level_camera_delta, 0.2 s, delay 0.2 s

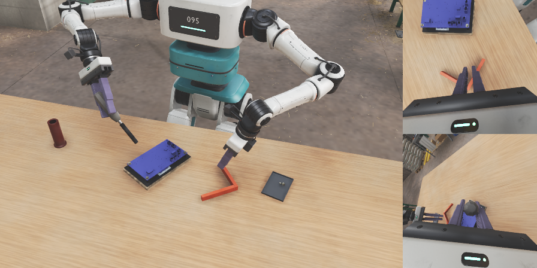R -297 659 906, 31 68 -66, -71 63 32, 30. L 83 819 836, -34 93 15, 52 6 85, 14. Base. Camera 893, 1 64 77, 100 -1 0

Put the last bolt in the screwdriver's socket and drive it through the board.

R497499503499501498470 L610501487488508479500 B500500500
